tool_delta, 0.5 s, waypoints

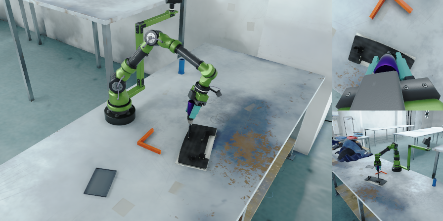R 140 829 1197, -30 95 -8, -29 -1 96, 42. Camera 1005, 2 56 83, 100 -3 0

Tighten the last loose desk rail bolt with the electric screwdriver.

R498500506500500500490
